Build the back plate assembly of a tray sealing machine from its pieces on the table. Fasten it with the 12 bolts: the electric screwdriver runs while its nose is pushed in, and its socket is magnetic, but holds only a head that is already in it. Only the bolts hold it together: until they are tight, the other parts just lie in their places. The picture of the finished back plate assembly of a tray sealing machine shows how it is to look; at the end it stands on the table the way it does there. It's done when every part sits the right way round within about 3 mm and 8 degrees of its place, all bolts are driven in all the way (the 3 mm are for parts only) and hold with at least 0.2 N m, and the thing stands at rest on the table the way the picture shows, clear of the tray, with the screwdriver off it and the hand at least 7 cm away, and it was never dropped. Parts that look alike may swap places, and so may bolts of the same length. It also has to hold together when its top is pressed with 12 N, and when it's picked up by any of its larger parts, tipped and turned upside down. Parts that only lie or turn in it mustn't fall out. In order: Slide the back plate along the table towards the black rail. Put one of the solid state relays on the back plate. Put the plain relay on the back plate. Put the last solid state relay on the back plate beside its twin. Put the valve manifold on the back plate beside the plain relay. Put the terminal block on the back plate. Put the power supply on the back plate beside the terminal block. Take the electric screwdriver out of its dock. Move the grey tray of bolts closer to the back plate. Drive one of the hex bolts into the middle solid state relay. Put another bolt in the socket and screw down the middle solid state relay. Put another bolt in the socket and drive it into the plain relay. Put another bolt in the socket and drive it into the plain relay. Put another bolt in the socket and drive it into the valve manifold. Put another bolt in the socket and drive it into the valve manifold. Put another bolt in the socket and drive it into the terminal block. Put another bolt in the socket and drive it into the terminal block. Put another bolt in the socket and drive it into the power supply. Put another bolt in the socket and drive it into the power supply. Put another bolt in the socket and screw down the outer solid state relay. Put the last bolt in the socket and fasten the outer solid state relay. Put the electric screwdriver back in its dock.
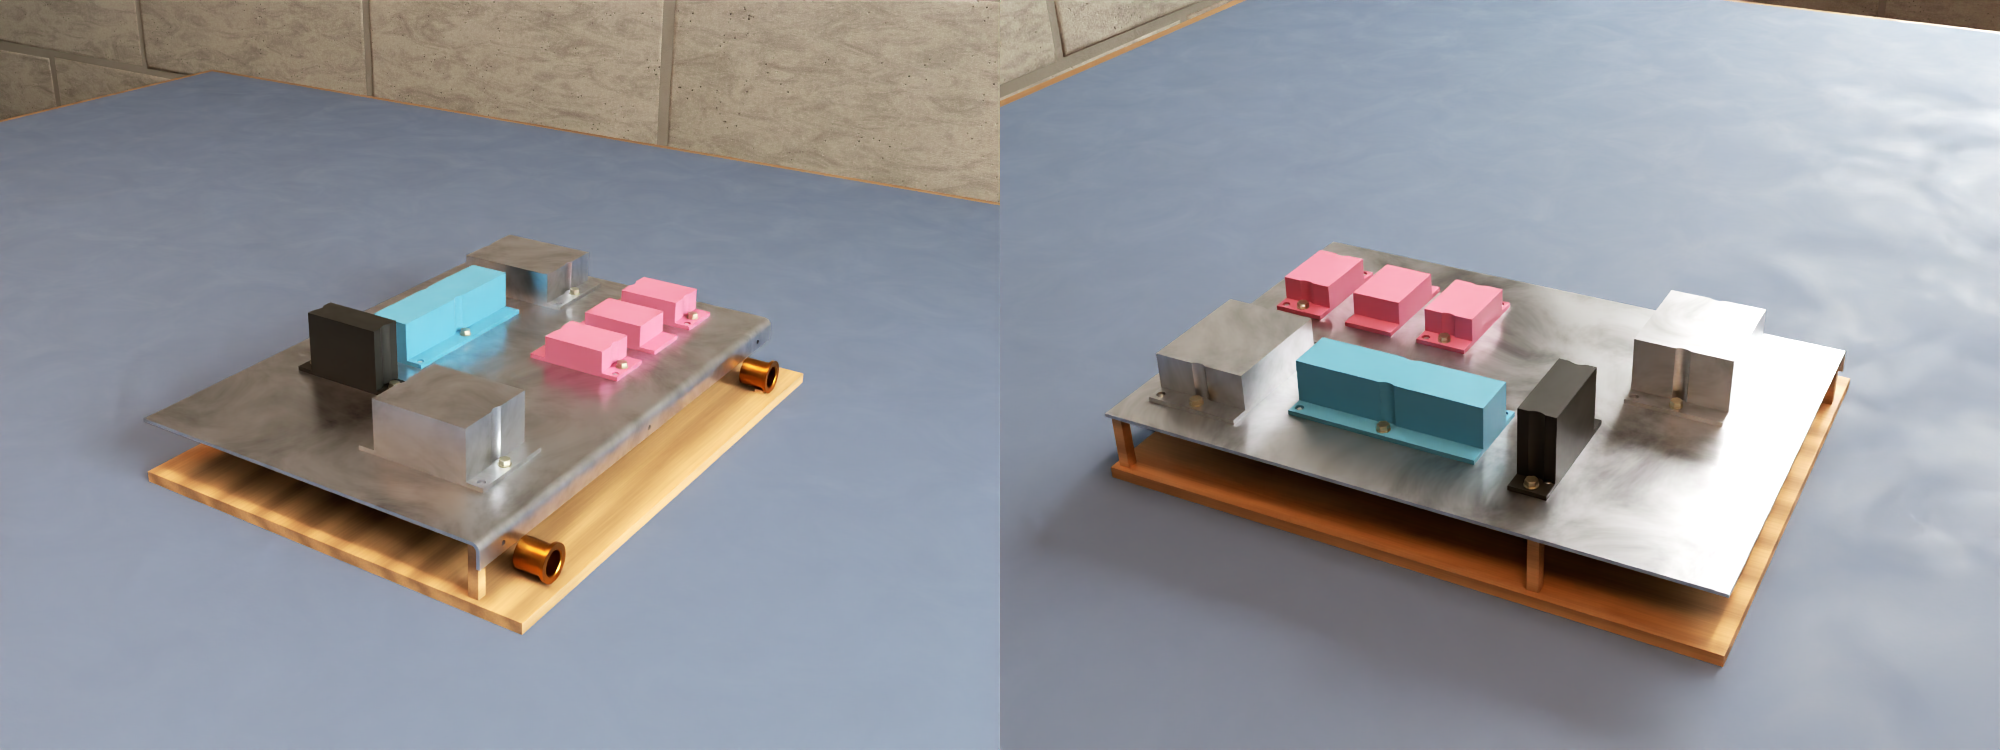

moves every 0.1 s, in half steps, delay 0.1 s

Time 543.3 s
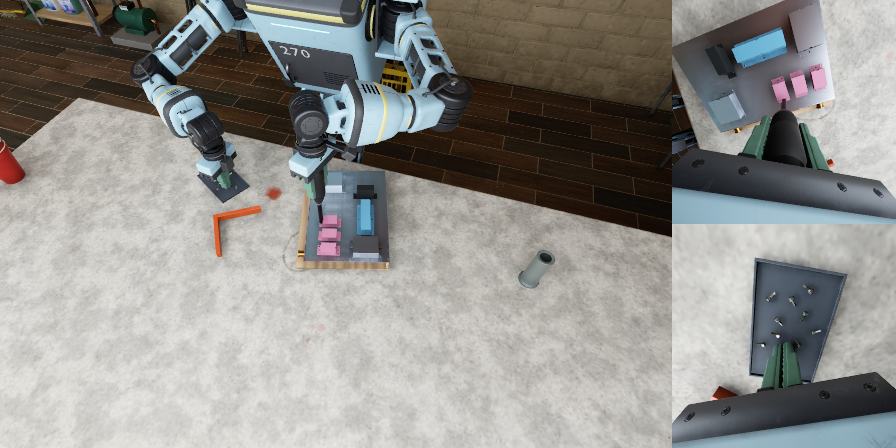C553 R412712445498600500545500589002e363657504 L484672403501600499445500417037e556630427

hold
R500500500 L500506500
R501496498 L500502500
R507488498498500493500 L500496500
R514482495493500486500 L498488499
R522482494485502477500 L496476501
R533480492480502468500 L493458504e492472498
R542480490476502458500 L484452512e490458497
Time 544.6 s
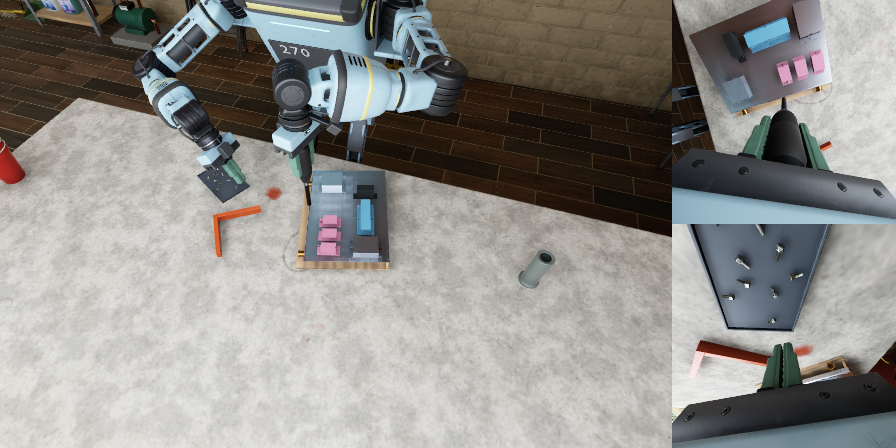C553 R428703441549582471548502588002e357664520 L476658409501600499445500417037e550618426

R549474488471502447500 L441476559
R548474490470502449500 L440476561
R548474490472502449500 L441476559e447466507
R546476490474500450500 L444478555e449454511
R540480490478500457500 L454486550
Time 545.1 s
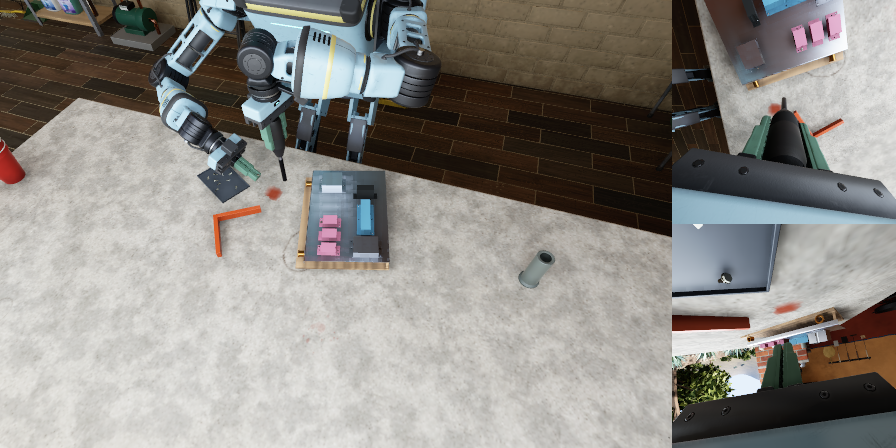C553 R441696438579540454550501587002e362677531 L460652425501600499444500417037e535612426

R534482488482502466500 L463494540
R528490489487502478500e545534508 L475506524
R521496491493502488500 L486512513
R516500494497500495500 L492514506
R509504496499500498500 L497514503
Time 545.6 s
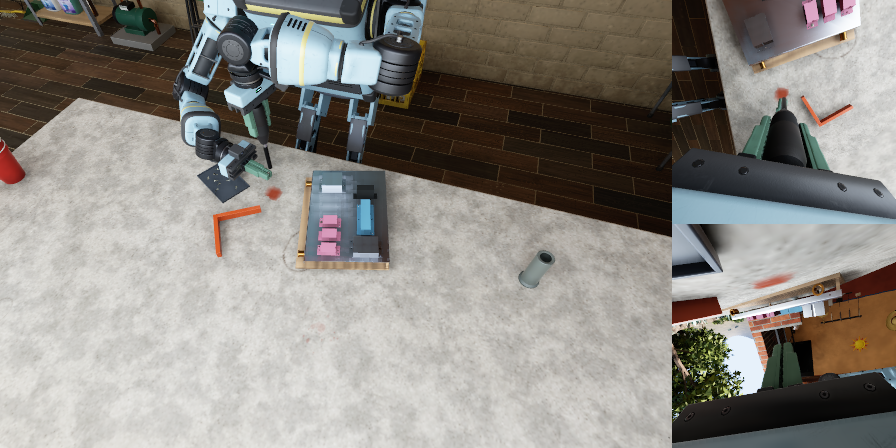C553 R450692435585510449551500586002e374690534 L451651434501600499445500417037e526608428

R504502499 L499506502
hold
R502500501
hold
hold
hold
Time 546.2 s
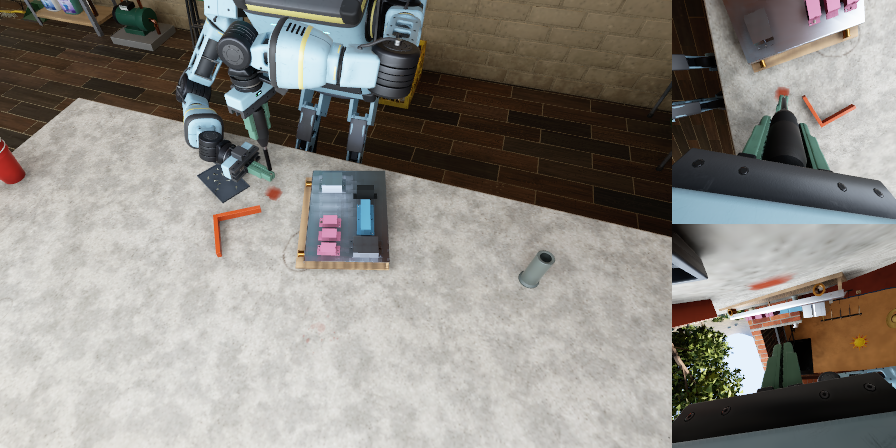C553 R451693434586509449551500586002e375691534 L450654435501600499445500417037e526609428

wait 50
L500504500
L502514499
L502518499
L500512500
L498506501
L496502501
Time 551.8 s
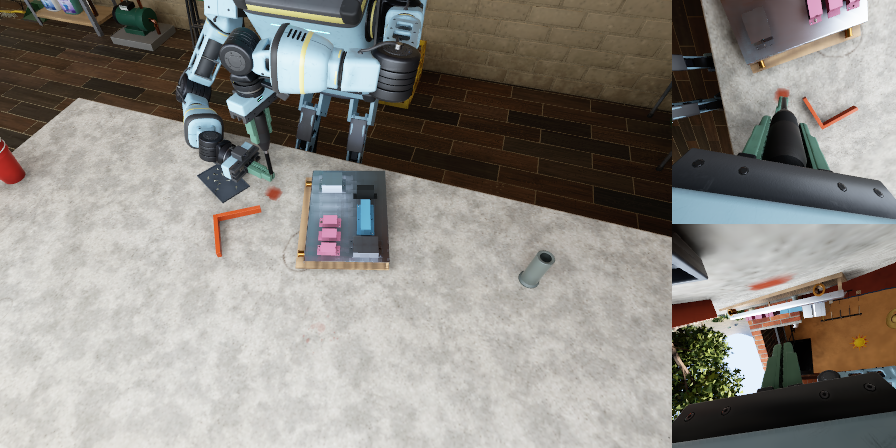C553 R451693434586509449551500586002e375691534 L450657435501600499445500417037e526611428

R500498500 L499502502
L503500503
hold
L504500499
L503500497
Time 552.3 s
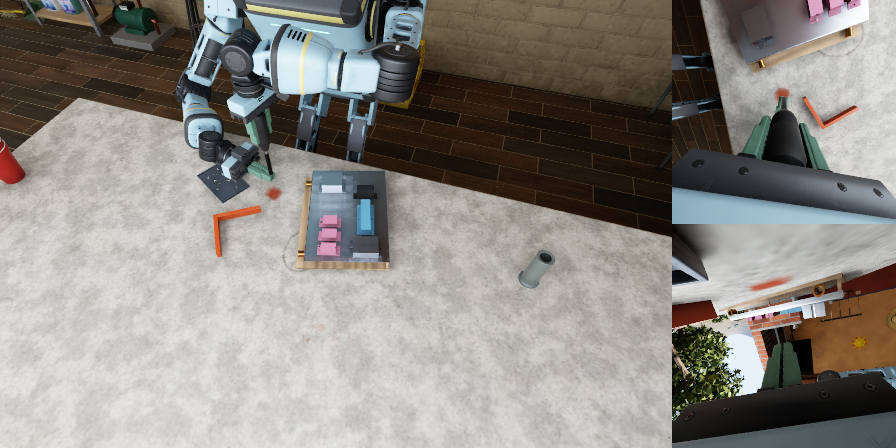C553 R451693434586509449551500586002e375691534 L450657435500600499445499417037e527611428

L502500494
L497500497
L496500501
L497500503
L499500504
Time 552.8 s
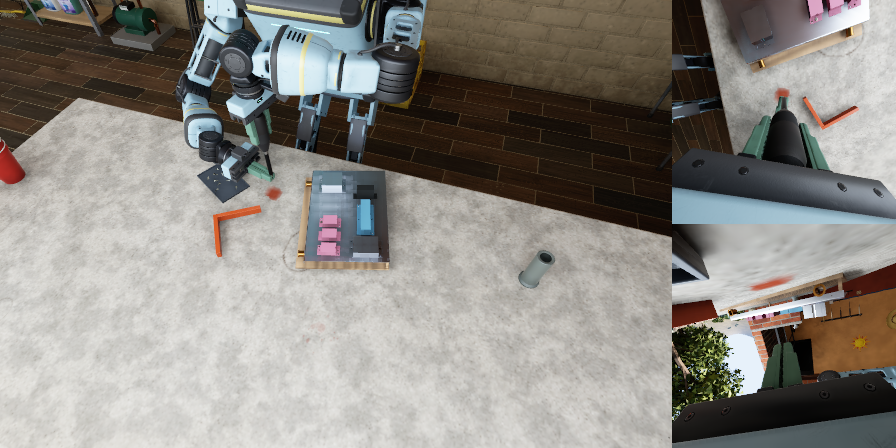C553 R451693434585509449551500586002e375691534 L450657435501600500445500417037e526612428

L503500505
L504500501
hold
L501500496
L501498498501508498500
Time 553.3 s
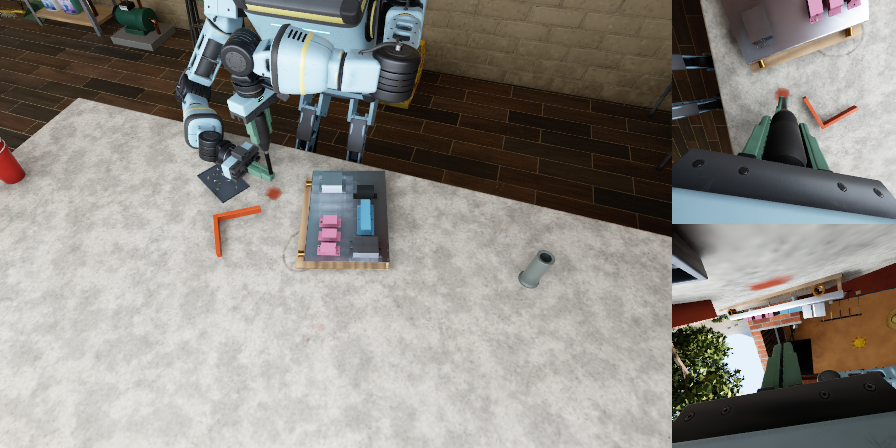C553 R451693434586509449551500586002e375691534 L450657435500600499445499417037e527612428

L500500500499518498500
L499500502498538499500
L500500500500560500500
L502498501500572500500
L502498501500574500500
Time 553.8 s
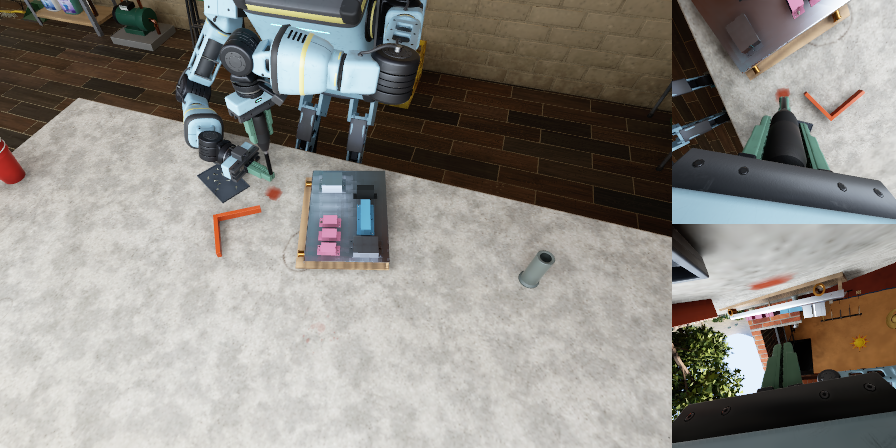C553 R451693434586509449551500586002e375691534 L450657435500600499423500436037e526613427

L500498500500576500500
L500500500500576500500
L500500500498576499500
L500500500498574499500
L500500500500568500500
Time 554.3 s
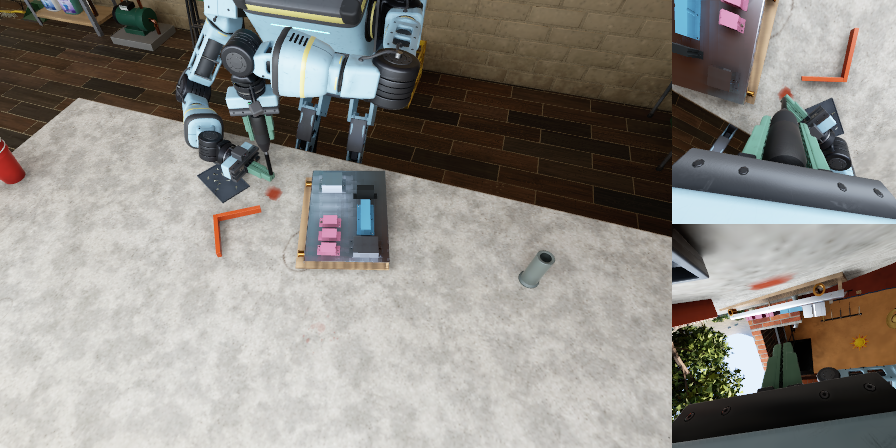C553 R451693434586509449551500586001e375691534 L451658435500600499400500496037e526615427

L500500500500556500500
L500500500499540502500
L499498502499520502500
hold
hold
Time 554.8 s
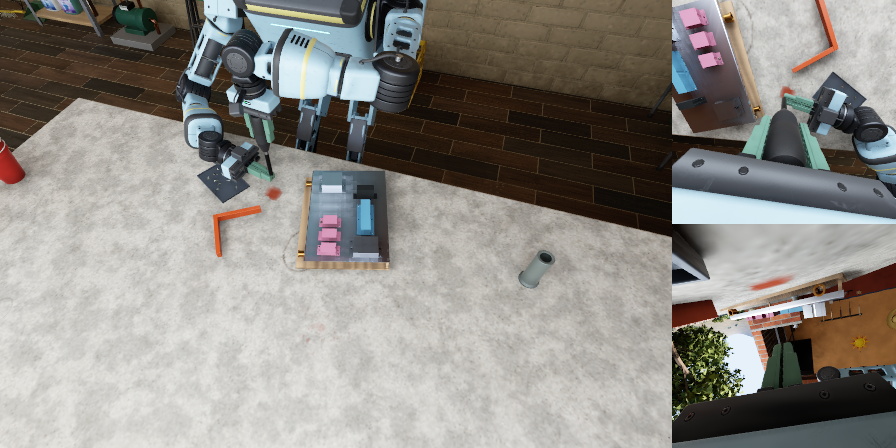C553 R451693434586509449551500586002e375691534 L451658435500600499411500546037e526616427

L500500500
Le492542498
hold
hold
hold
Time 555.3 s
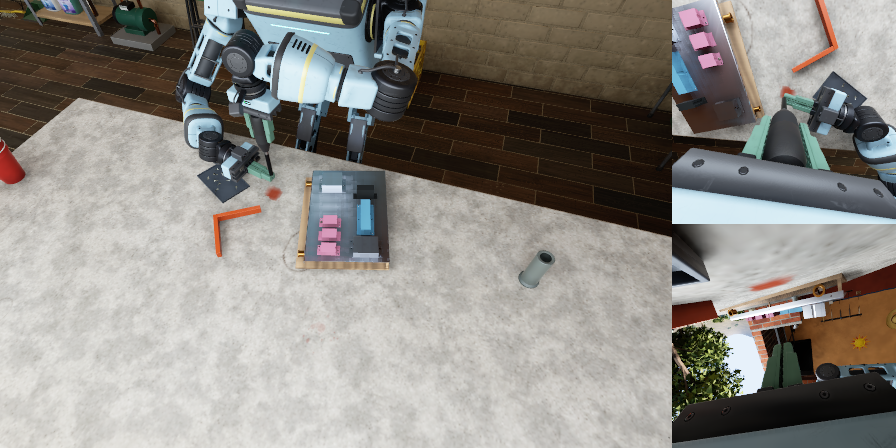C553 R451693434586509449551500586002e375691534 L451658435500600499411500546037e525622427

hold
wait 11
R500500500500500500514
R500500500500500500509 Le502492501
hold
hold
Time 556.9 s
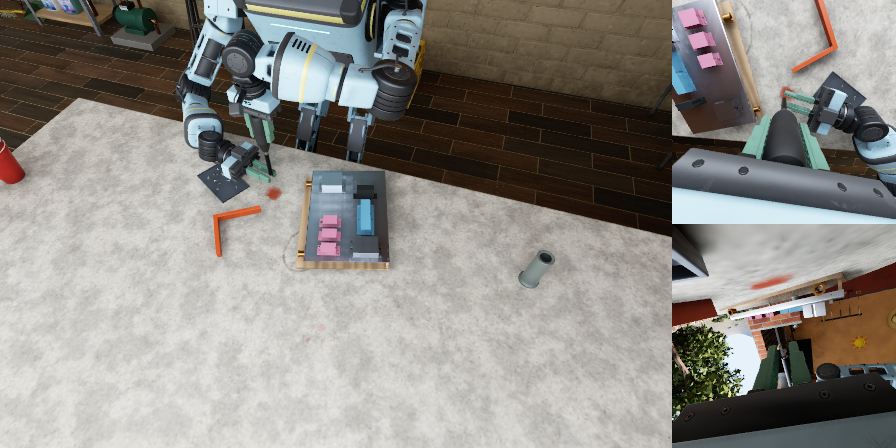C553 R451693434586509449551500586016e375691534 L451658435499600499411500546037e526621427

hold
hold
hold
hold
Le500490500
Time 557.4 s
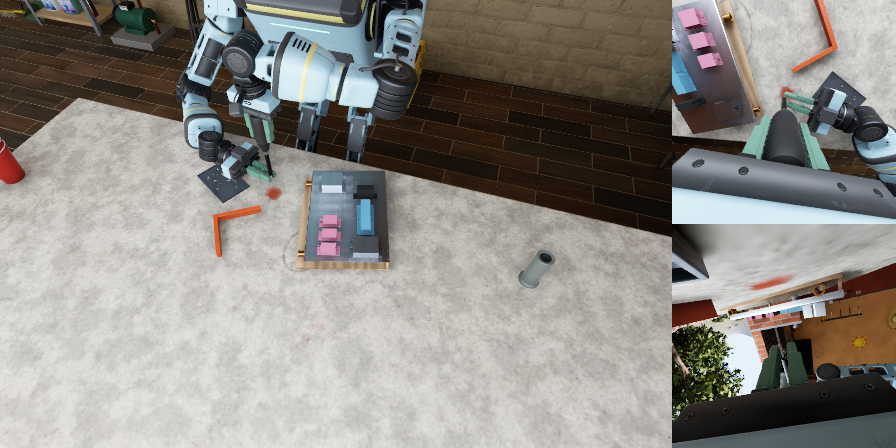C553 R451693434586509449551500586011e375690534 L451658435499600499411500546037e526621427

hold
L500496500e502486501
hold
R497500503 L500496500
R492500506 L500494500e502488501
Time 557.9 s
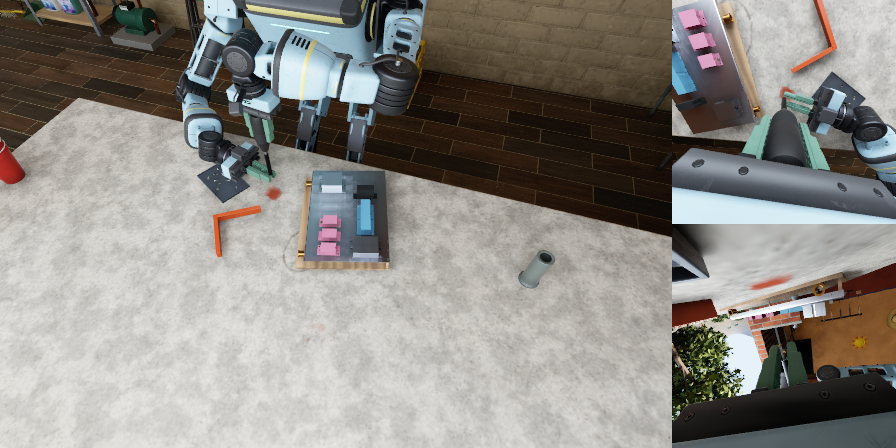C553 R451693434586509449551500586011e375691534 L451658435499600499411500546037e526618427

R485498509 L502486499e504476501
R477498515496498507500e484486512 L510480492e512470501
R471500517492496516500 L521480485
R466504518484494529500 L536486474
R468514518477490541500 L552498466
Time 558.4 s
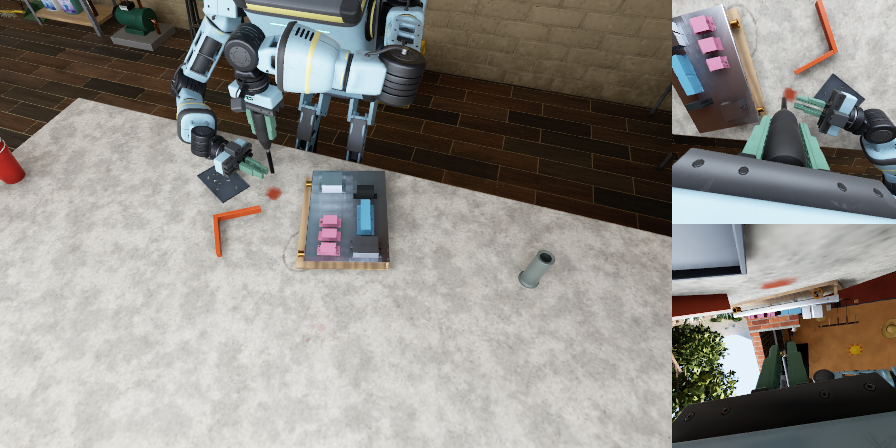C553 R445693438585514450549509587011e371688537 L454654433499600499411500546037e529613427

R469510515469484554500 L563498459
R471514515467480562500 L568504454
R469514515467476562500 L571508451e568504500
R467514514467472562500e469458485 L573508449
R467514514469468562500 L575506450
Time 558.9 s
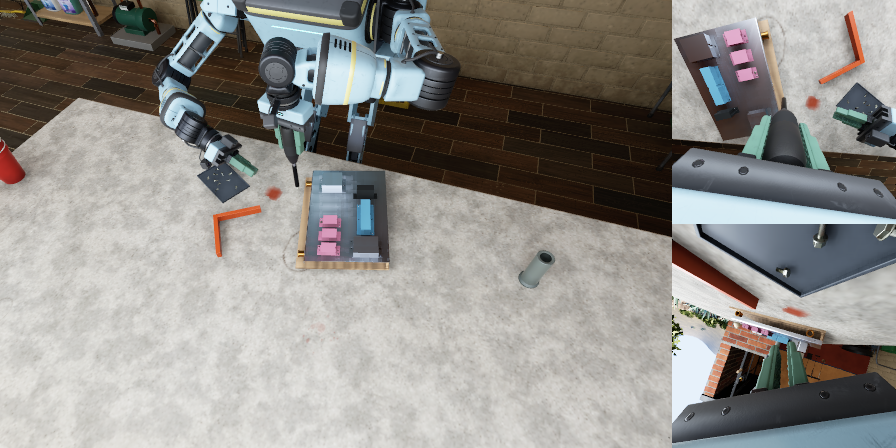C553 R436697442578545456516553583011e360679536 L472656420499600499411500546037e546615426

R466512510471464561500 L576504448
R467522514476460558500 L577516450
R465512514477456556500 L572510449
R467512516479454555500 L559516456
R467514516482450553500 L547522465
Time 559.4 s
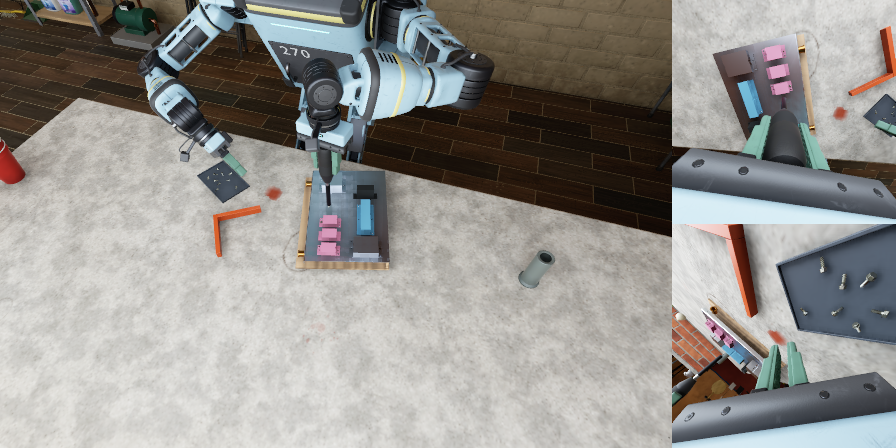C553 R427701446559574467453565560011e355668530 L492659406499600499411500546037e564618429

R465514516486446552500 L529526477
R465512516491444549500 L513528489
R464510517495442548500 L503524497
R464510517498440547500e499468465 L498514499
R465508516501438544500 L500506500
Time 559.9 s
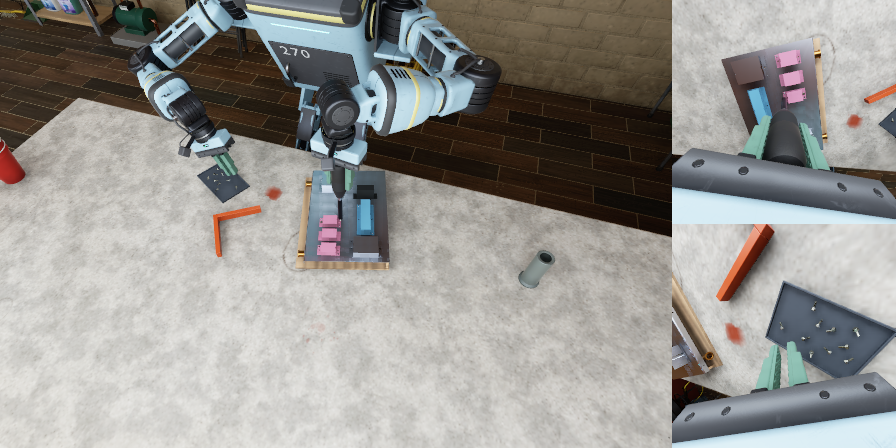C553 R417704450532593482407535515011e354661523 L498666402499600499411500546037e569622430

R465508514504438540500
R469508515507444535500
R474506512509452529500
R481502507507466520500
R488502507505478512500
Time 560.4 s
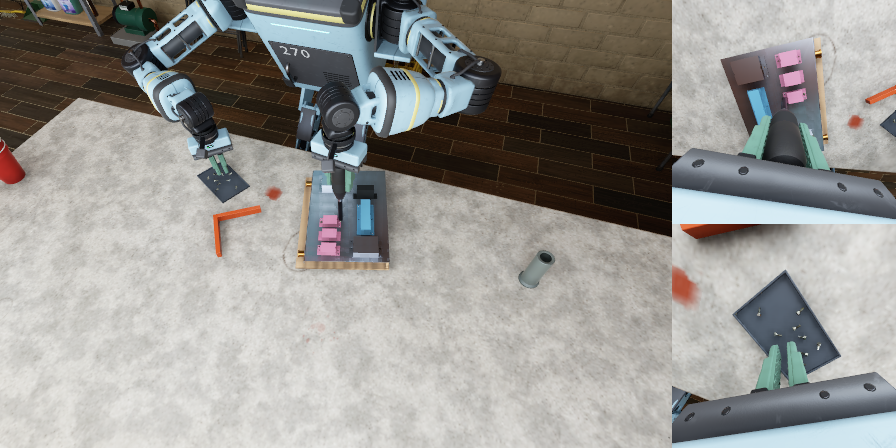C553 R409706454505600496406503465011e355654514 L498667402499600499411500546037e570622430

R495502505502488507500
hold
R500500500
hold
hold
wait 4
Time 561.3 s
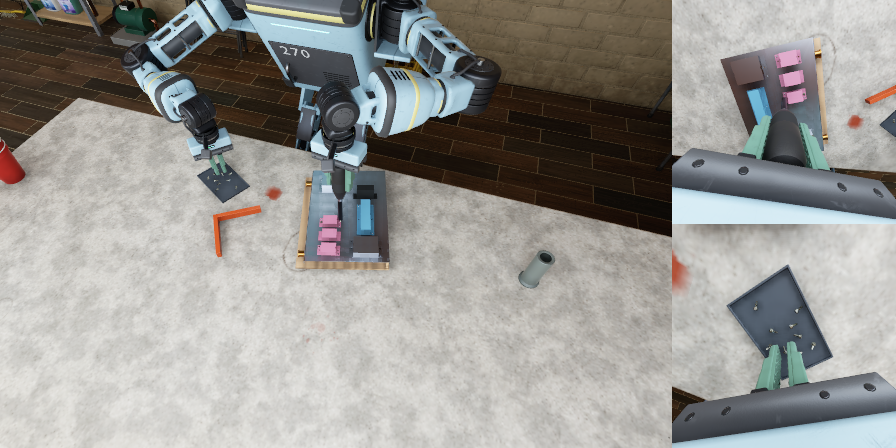C553 R408707454501600498409500459011e356653513 L498667402499600499411500546037e570622430

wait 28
L498500501
L493504502
L491508502501500498500
L496506501
L500504500
L501502498
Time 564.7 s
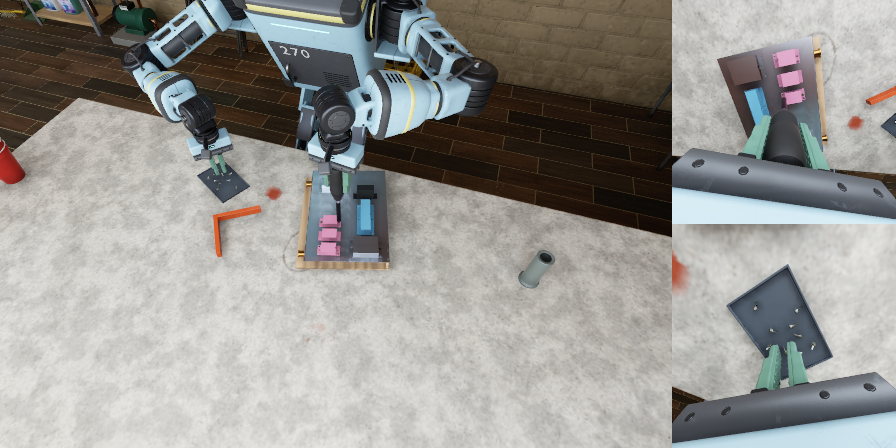C553 R408707454501600498409500459011e356653513 L497669402500600499411500546037e568623430

L501500498
L502500499
L504500501
L503500505
L498500506
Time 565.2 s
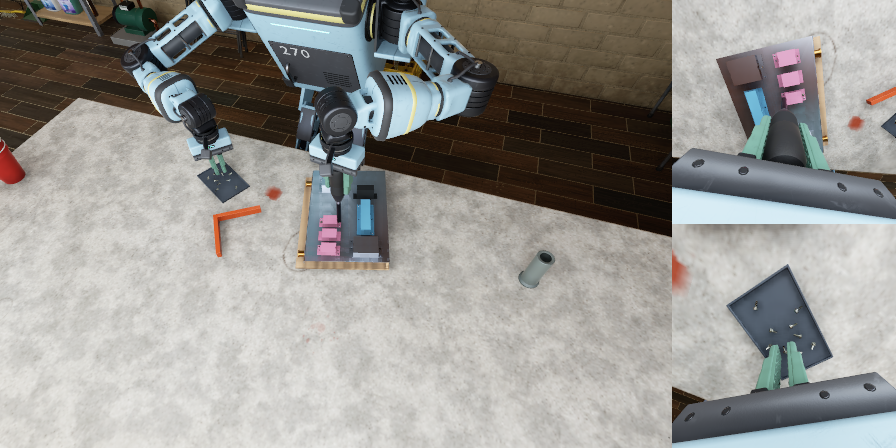C553 R408707454501600498409500459011e356653513 L497670402499600499411500546037e569623430

L495502503
L496502501
L497500497
L499500496
L503500495
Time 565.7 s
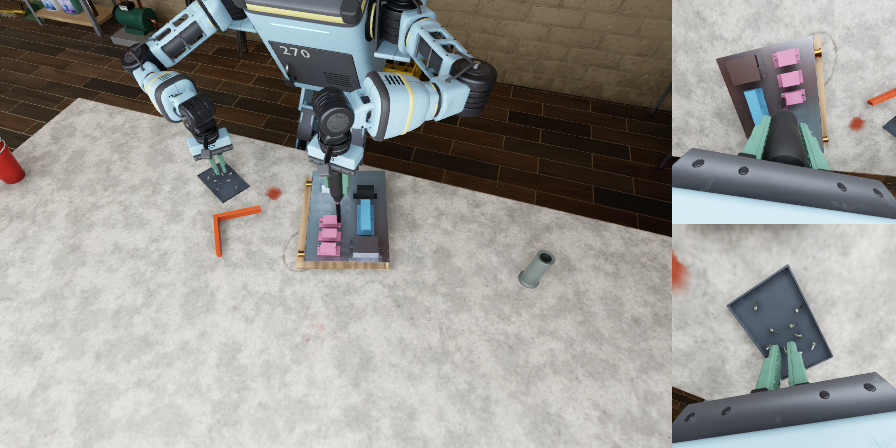C553 R408707454501600498409500459011e356653513 L496670402501600499411501546037e568623430

L505500497
L506500502
L503500505
L498500506
L495500505
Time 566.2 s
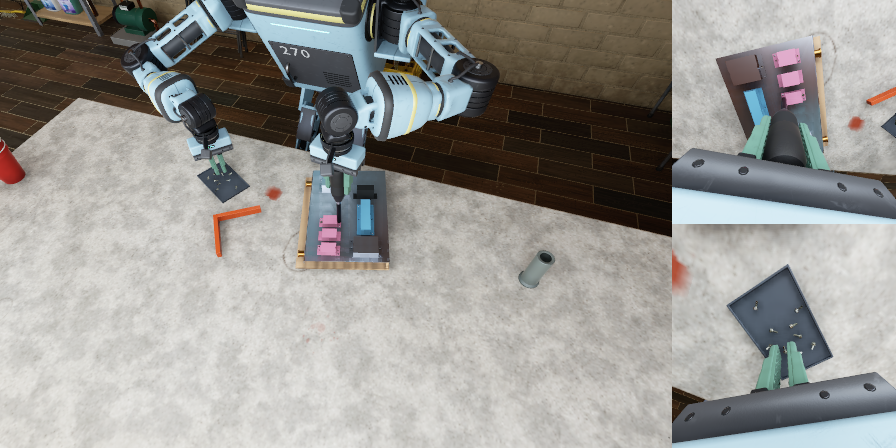C553 R408707454501600498409500459011e356653513 L497670402499600499411500546037e569624430

L496500501
L499500498
hold
hold
L502500501
hold
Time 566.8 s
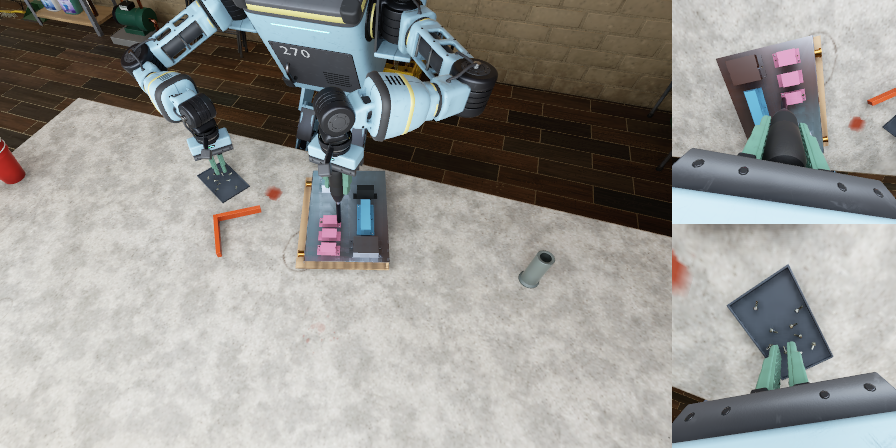C553 R408707454501600498409500459011e356653513 L497670402500600499411501546037e568623430

hold
hold
Le488568499
hold
hold
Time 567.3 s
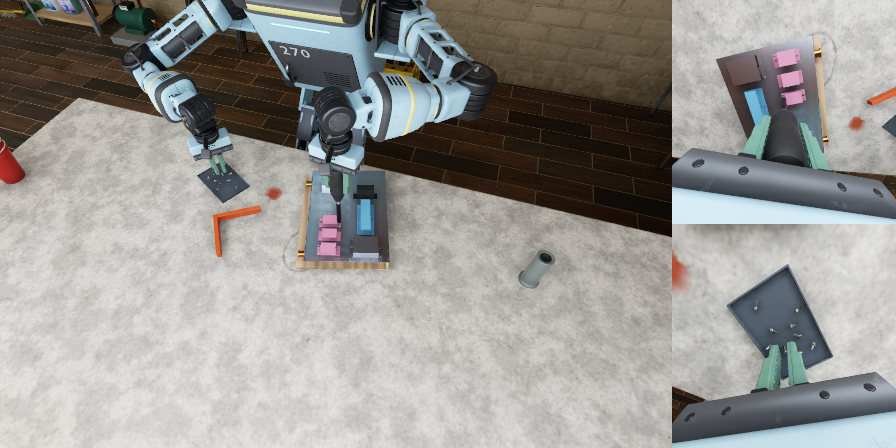C553 R408706454501600498409500459011e356653513 L497670402500600499411501547037e568629430

hold
hold
hold
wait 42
R500500500500502500500 L500502500
R500504500 L500508500
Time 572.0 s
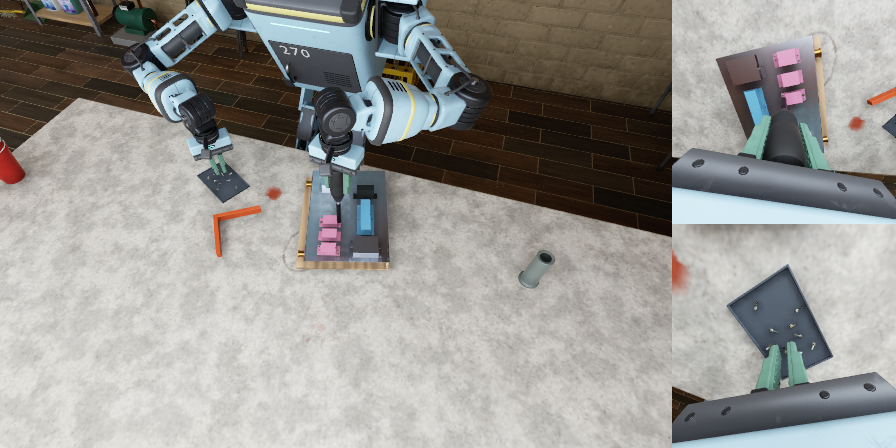C553 R408707454501600498409500459011e356653513 L497670402500600499411500546037e567632430

R502510501500504500500 L500512500
R502514501500506500500 L500512500
R501516498500506500500
R499516498500506500500 L499508498
R498514499
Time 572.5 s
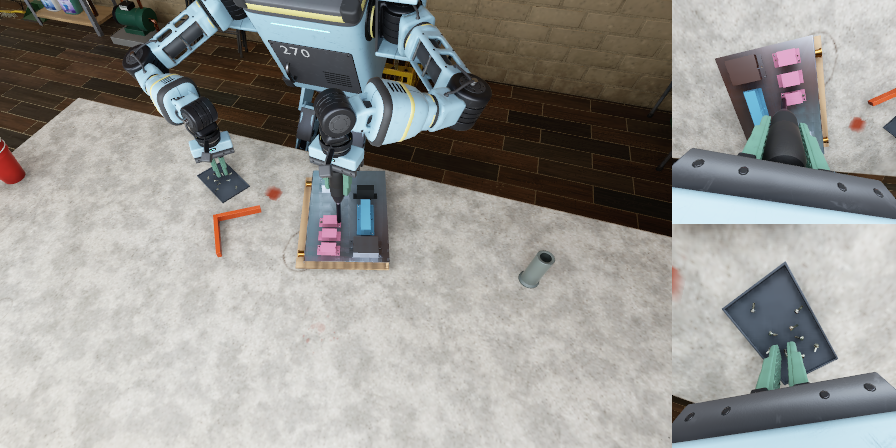C553 R408710454501600498407500463011e356655513 L497671402500600499411500546037e567632430

R498512499 L500508500
R498510499
R500506500 L501508498
R500504500
L498510499
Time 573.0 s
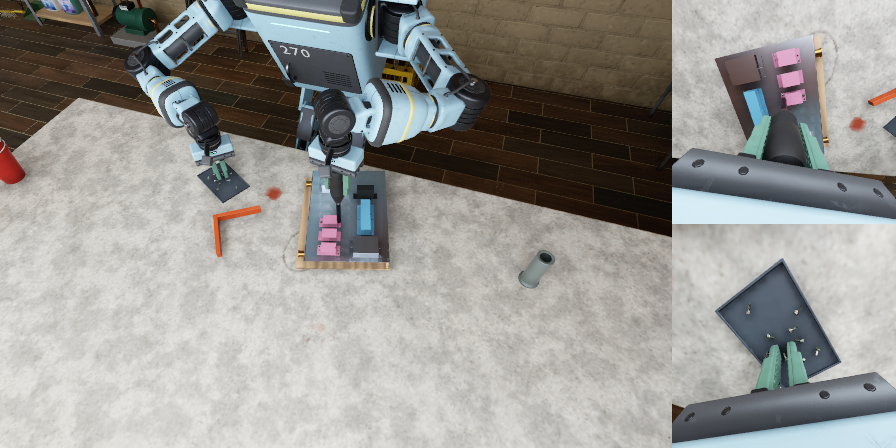C553 R408712455501600498407500464011e357656513 L497671402500600500411500546037e567632430

R502502501
R502502499500500500496
hold
hold
hold
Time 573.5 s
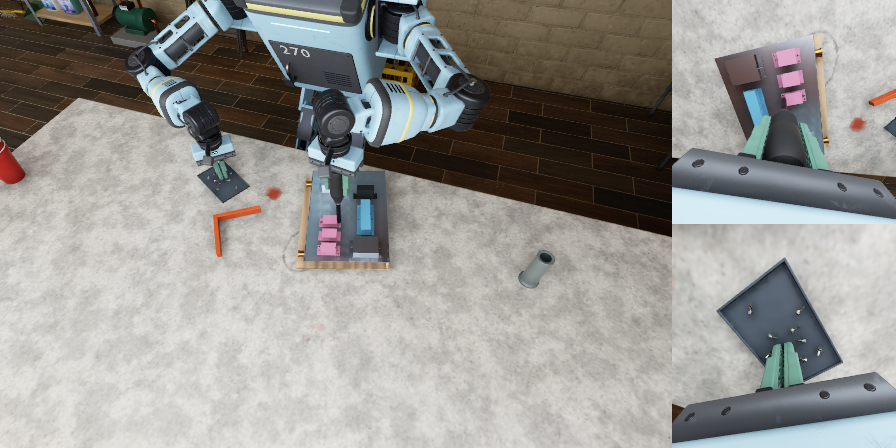C553 R408712455501600498407500464004e357656513 L497671402500600499411501546037e566633430

hold
R498502499
hold
R498502501 L500508500
R497502503
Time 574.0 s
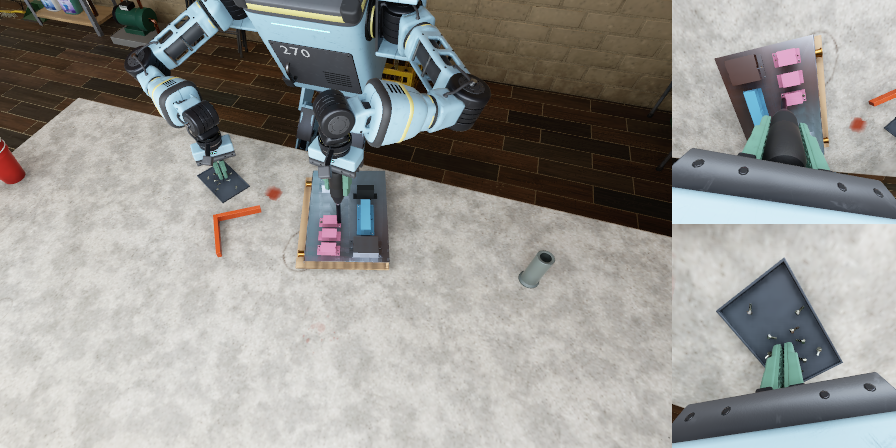C553 R408712455501600498407500464004e357656513 L496671402501600499411501546037e566633430

R497502505
R497502505 L500508500
R497502505
hold
R499502502 L500508500
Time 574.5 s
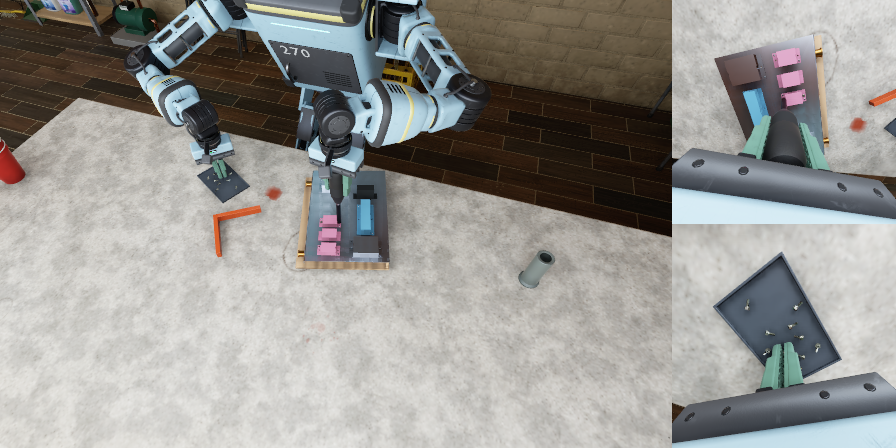C553 R407712456501600498407500464003e356656515 L497672402500600499411501546037e567633430

hold
R500502500501500498495
L500508500
hold
hold
